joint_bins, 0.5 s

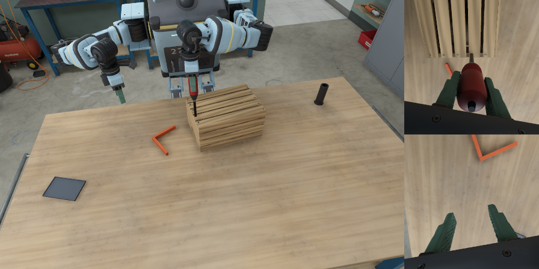R joints 111 65 -66 117 97 -108 -58, 429 -331 266, -1 0 -100, 94 35 -1, 52. L joints 126 4 -75 78 96 -106 161, 494 -30 324, 0 -1 -100, 100 -7 0, 37. Torso joints 408. Base. Camera 1332 -90 931, -68 7 -73, 15 99 -4

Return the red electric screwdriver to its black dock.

128 128 129 129 128 127 129 121 156 135 114 124 156 132 122 1 127 128 128 128
